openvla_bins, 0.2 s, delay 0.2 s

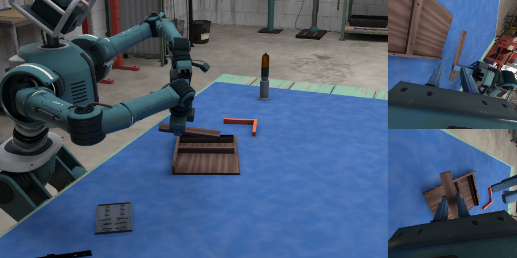R -50 -2 1637, -8 48 87, 11 -86 49, 20. L -24 -93 1708, 11 91 -39, 10 -40 -91, 40. Base. Camera 747, -1 -93 -37

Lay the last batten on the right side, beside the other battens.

128 123 134 134 123 119 0 128 128 128 128 128 128 93 128 128 128
